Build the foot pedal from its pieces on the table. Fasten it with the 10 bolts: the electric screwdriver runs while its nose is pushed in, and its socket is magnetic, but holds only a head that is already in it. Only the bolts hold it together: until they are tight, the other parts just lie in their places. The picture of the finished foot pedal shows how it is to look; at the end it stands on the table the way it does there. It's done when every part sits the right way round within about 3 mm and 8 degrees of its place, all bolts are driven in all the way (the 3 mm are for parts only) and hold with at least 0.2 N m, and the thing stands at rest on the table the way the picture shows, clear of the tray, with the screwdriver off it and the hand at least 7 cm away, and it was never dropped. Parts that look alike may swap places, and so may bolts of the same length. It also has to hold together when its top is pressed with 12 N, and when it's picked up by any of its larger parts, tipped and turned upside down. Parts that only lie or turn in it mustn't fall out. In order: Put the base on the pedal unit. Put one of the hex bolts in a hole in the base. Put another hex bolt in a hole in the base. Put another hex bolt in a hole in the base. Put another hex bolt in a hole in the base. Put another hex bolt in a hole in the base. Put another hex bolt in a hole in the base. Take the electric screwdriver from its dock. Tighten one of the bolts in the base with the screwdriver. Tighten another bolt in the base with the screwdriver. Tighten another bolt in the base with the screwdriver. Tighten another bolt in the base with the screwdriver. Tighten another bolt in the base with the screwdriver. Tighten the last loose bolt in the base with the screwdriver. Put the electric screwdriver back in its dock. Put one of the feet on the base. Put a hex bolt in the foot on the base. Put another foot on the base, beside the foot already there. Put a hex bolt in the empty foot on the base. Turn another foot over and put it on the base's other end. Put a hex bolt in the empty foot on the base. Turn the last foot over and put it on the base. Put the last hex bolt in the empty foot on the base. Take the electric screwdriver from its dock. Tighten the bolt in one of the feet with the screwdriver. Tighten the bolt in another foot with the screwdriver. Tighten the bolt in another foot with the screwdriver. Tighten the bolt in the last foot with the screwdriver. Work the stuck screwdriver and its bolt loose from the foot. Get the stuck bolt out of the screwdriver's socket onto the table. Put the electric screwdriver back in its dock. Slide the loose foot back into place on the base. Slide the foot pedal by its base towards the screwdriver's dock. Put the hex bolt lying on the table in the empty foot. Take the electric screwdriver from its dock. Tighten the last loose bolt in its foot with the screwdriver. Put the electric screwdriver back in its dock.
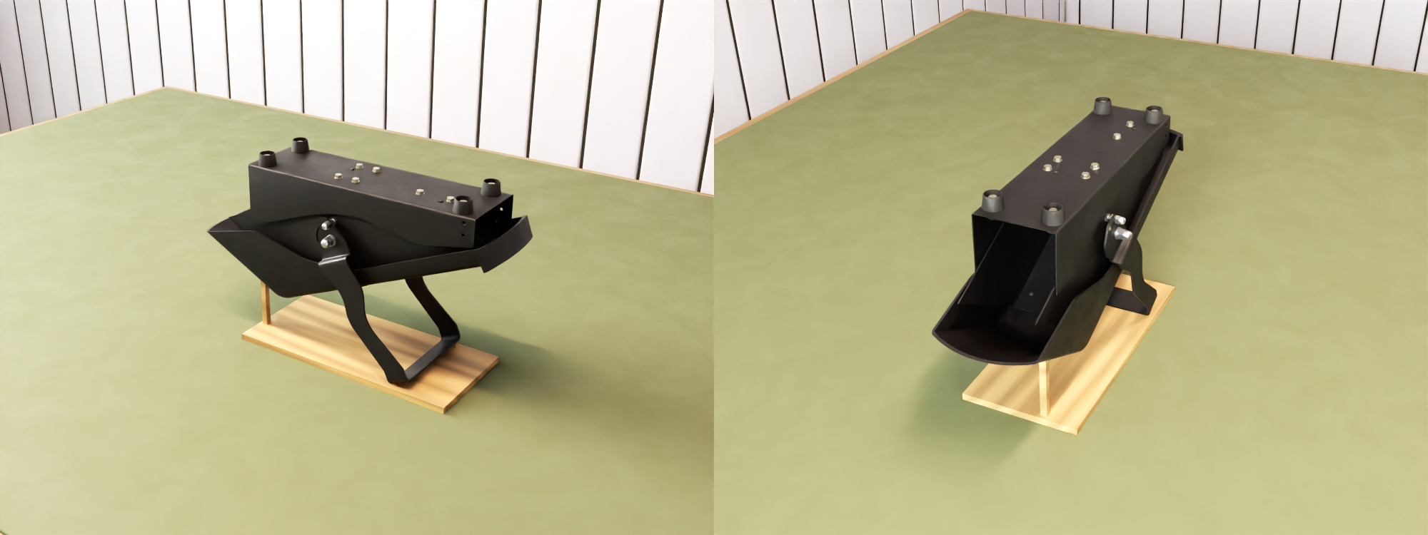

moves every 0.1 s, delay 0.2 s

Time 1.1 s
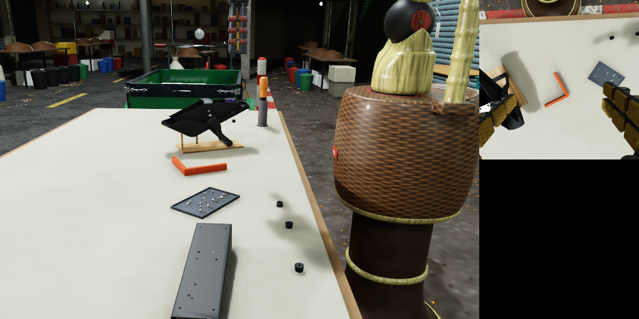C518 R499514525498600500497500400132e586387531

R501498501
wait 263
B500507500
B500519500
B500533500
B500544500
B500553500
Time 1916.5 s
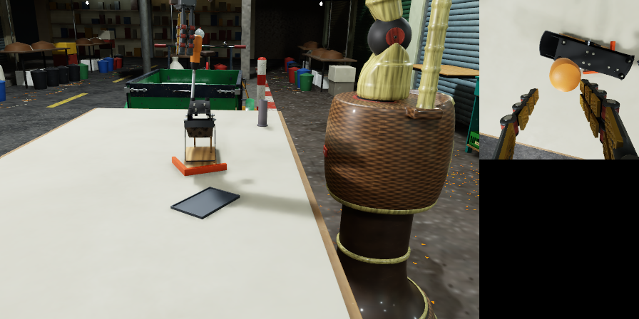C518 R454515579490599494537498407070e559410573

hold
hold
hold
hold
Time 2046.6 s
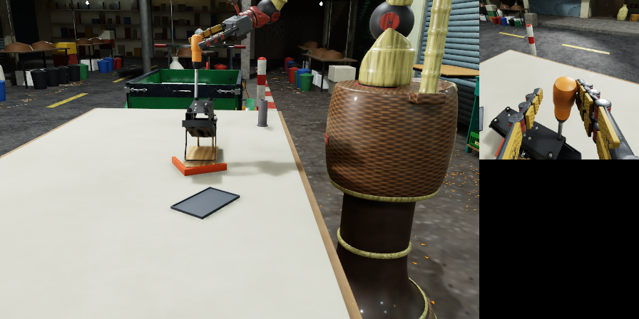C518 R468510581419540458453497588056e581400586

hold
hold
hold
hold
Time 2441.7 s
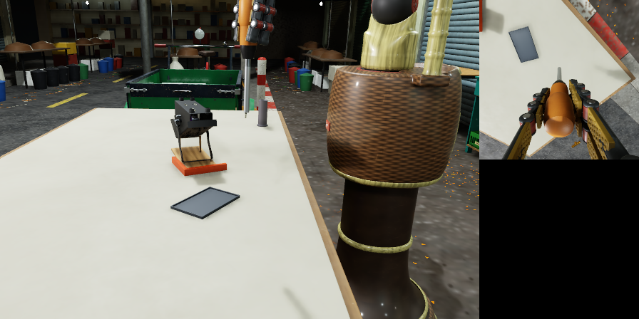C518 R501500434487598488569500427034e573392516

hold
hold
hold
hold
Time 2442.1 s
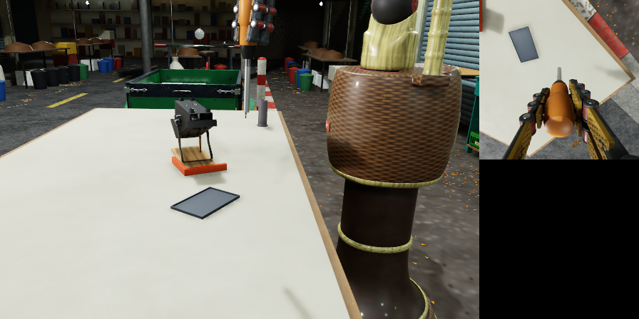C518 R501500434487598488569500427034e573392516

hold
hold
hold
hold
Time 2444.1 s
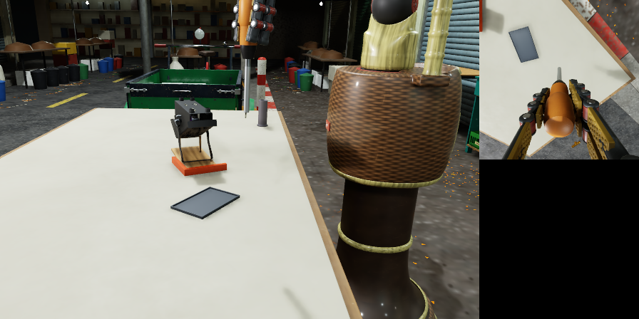C518 R501500434487598488569500427034e573392516

hold
hold
hold
hold
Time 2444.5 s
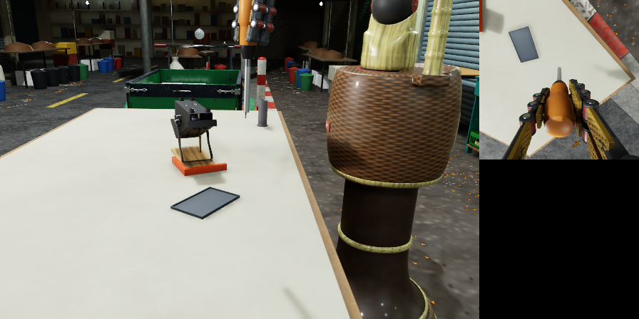C518 R501500434487598488569500427034e573392516

hold
hold
hold
hold
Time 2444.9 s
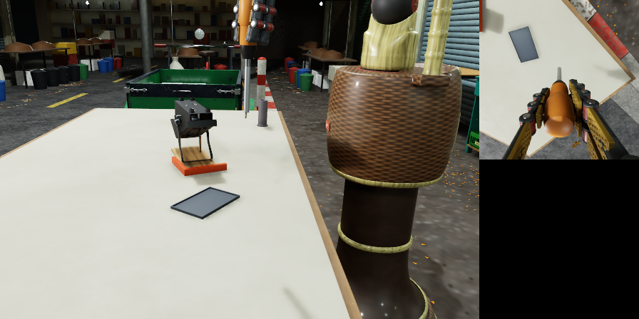C518 R501500434487598488569500427034e573392516

hold
hold
hold
hold
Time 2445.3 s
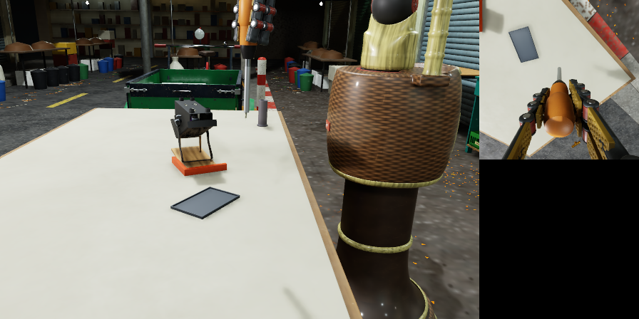C518 R501500434487598488569500427034e573392516

hold
hold
hold
hold
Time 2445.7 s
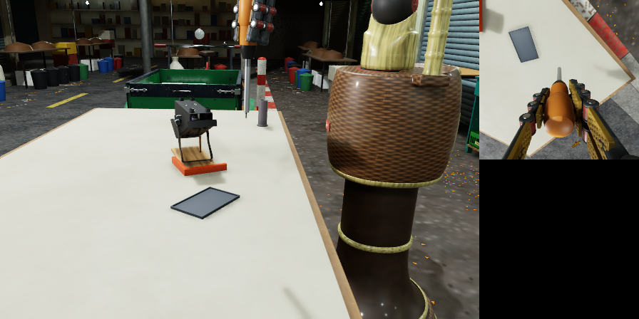C518 R501500434487598488569500427034e573392516

hold
hold
hold
hold
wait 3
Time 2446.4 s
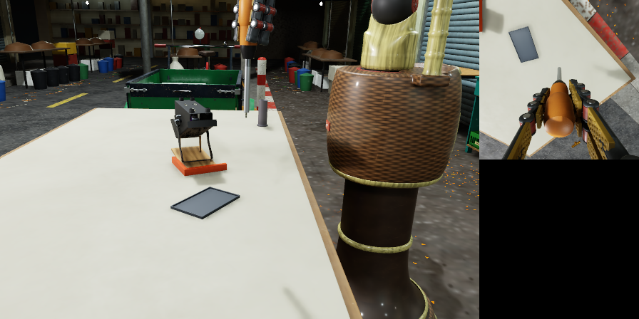C518 R501500434487598488569500427034e573392516

hold
hold
hold
hold
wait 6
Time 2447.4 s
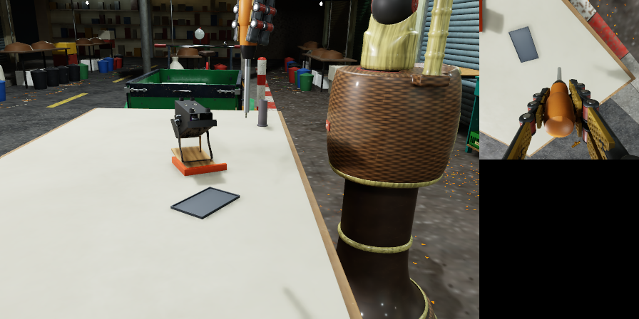C518 R501500434487598488569500427034e573392516

hold
hold
hold
hold
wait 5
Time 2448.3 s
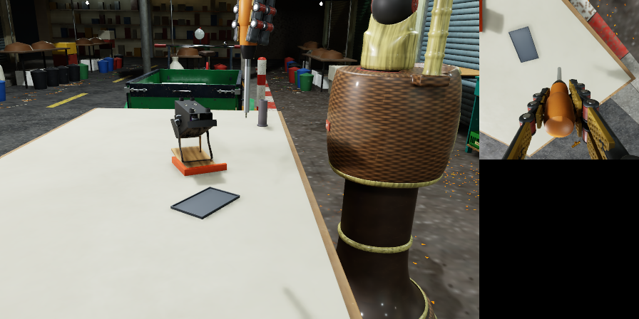C518 R501500434487598488569500427034e573392516

hold
hold
hold
hold
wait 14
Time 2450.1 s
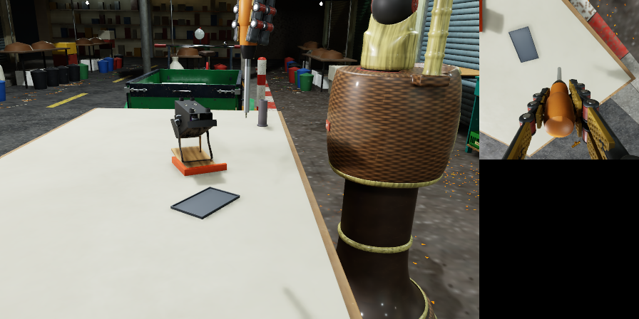C518 R501500434487598488569500427034e573392516

hold
hold
hold
hold
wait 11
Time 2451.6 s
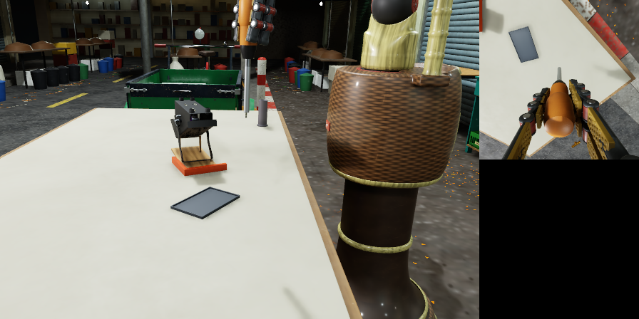C518 R501500434487598488569500427034e573392516

hold
hold
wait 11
R503497498499499501500
R505496493496498504500
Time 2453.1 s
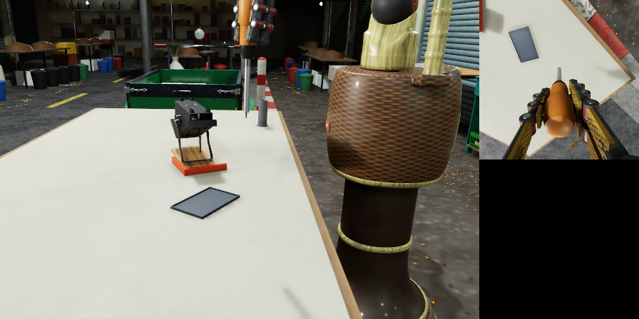C518 R501500434487598488569500427034e573392516

R508495487493496507500
R512493481490495510500
R514493478489493511500
R514494475487493511500
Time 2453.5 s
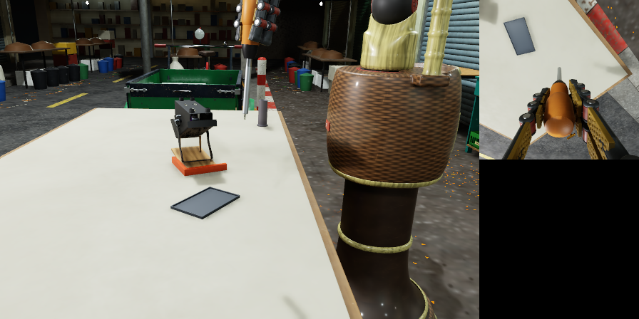C518 R503500430482597482571500430034e576391517

R512496474486492511500
R510497474485492511500
R510498474485492511500
R510498475485492511500
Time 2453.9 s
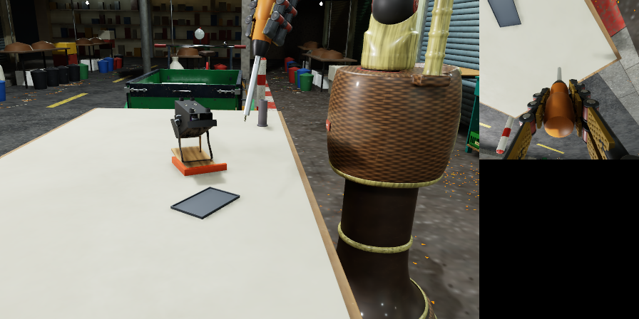C518 R507499419470588463578500437034e582388519

R509499479486492509500
R507499484489494507500
R503498490492496505500e496503492
R501496491494497504500e497508494
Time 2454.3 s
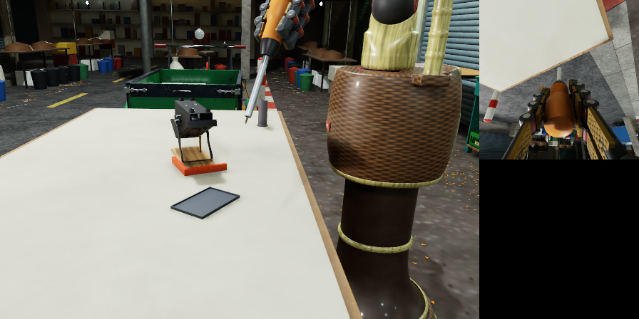C518 R510500409464574444584500446034e585388520

R501497492494497503500e500518500
R503501493494497503500
R502499492493497504500
R502497492493497504500
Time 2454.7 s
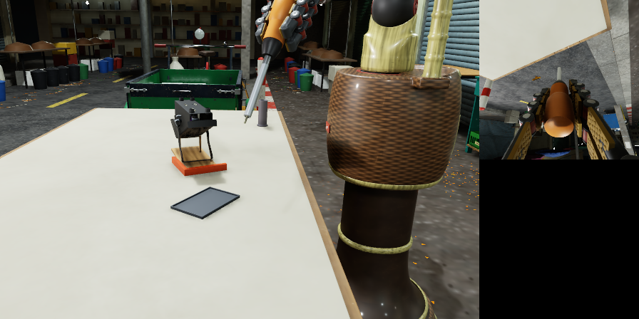C518 R510500405463568436586500449034e585390520

R502500491493497504500
R501503490493496504500
R501503489492496504500
R501503487490495505500e505562510
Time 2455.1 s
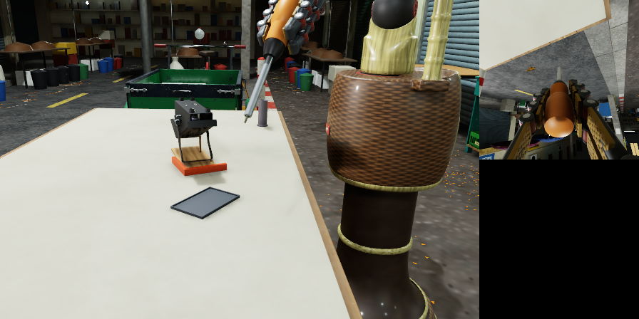C518 R510501400462560429588500453034e589405525

R501502488490496504500e503551506
R501501493493497503500
R501496497e498514498
R501494500
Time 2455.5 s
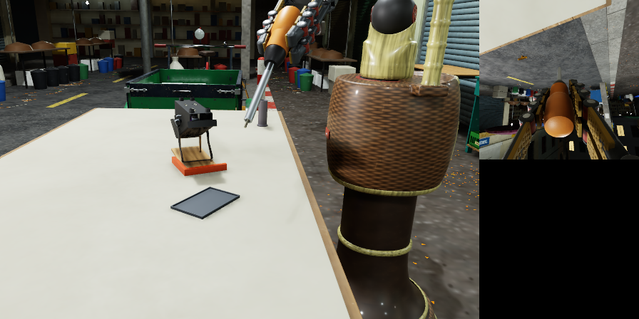C518 R510504395463549421591500458034e591426530

hold
hold
hold
hold
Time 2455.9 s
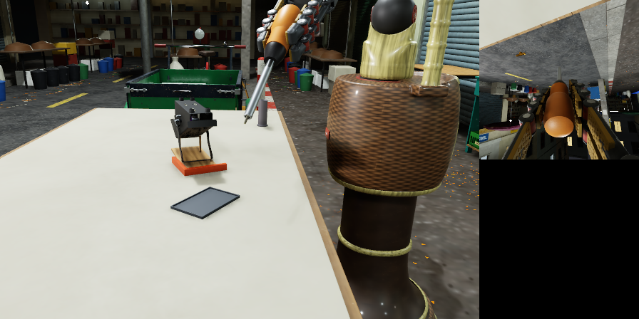C518 R510503394464548420591500459034e592429531

hold
hold
hold
hold
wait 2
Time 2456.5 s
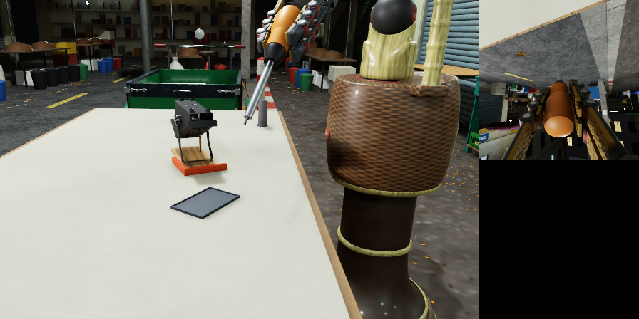C518 R510503394464547420591500459034e592429531

hold
hold
hold
hold
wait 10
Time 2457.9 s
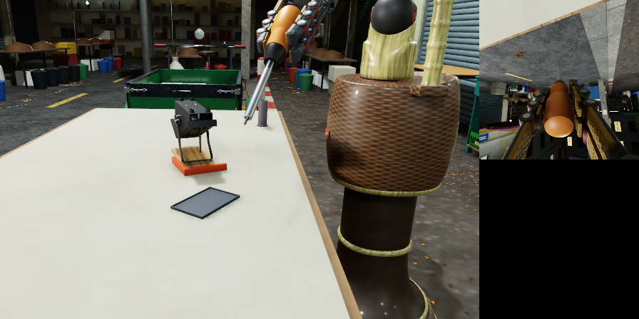C518 R510503394464548420591500459034e592429531

hold
hold
hold
hold
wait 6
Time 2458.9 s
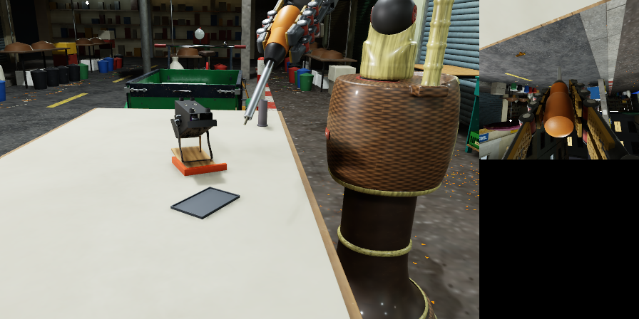C518 R510503394464548420591500459034e592429531

hold
hold
hold
hold
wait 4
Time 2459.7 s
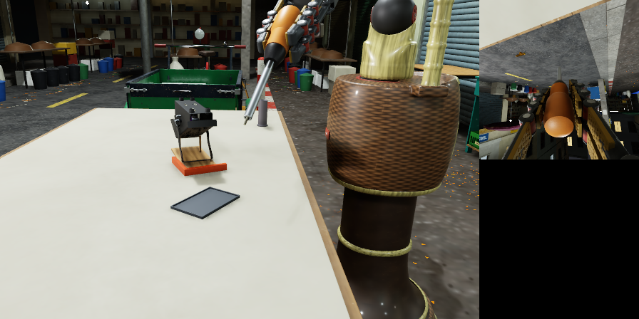C518 R510503394464548420591500459034e592429531

hold
hold
hold
hold
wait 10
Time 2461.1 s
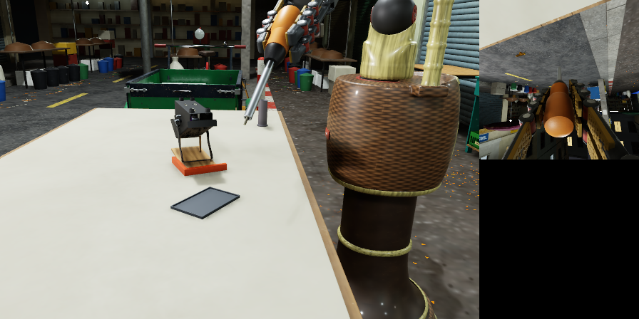C518 R510503394464548420591500459034e592429531

hold
hold
hold
hold
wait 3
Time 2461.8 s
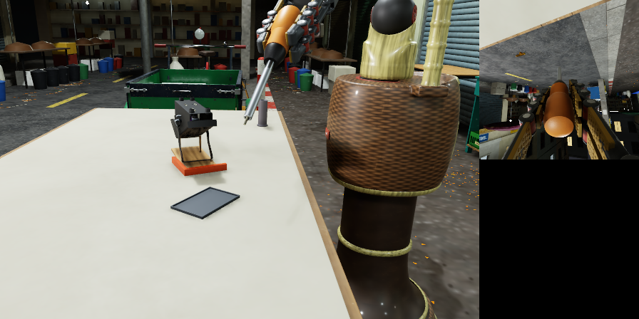C518 R510503394464548420591500459034e592429531

hold
hold
hold
hold
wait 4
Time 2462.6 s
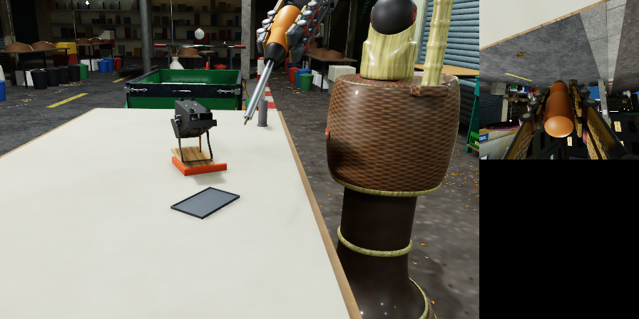C518 R510503394464548420591500459034e592429531

hold
hold
hold
hold
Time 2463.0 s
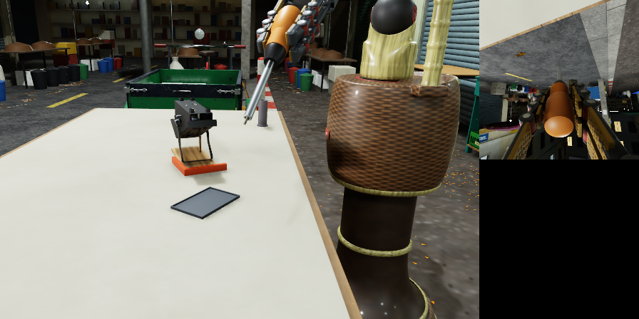C518 R510503394464548420591500459034e592429531

hold
hold
hold
hold
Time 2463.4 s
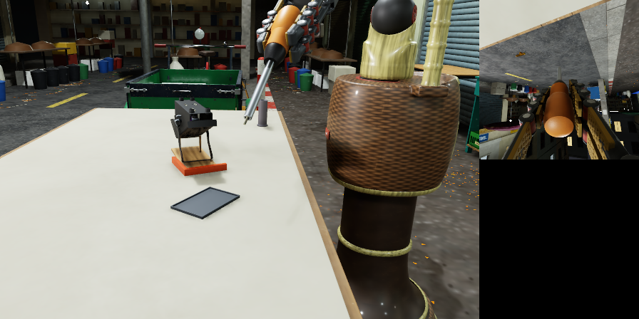C518 R510503394464548420591500459034e592429531

hold
hold
hold
hold
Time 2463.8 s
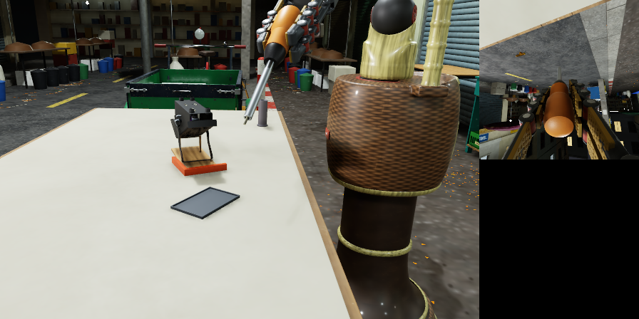C518 R510503394464548420591500459034e592429531

hold
hold
hold
hold
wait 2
